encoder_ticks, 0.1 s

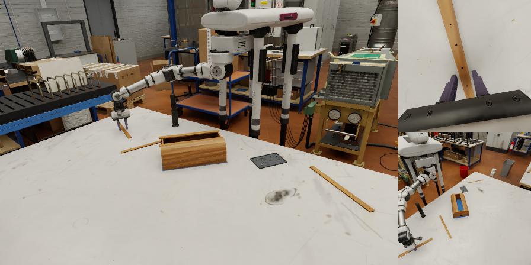R joints 67 85 -106 57 -85 74 -96, 749 -406 12, 0 0 -100, 100 -6 0, 34. Torso joints 653. Base. Camera 1110 1150 661, -47 -77 -42, -84 54 -5
2806,3017,841,2698,1077,2887,956,34,653,0,0,2048

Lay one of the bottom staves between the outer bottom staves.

2807,3019,841,2700,1078,2890,957,34,653,0,0,2048
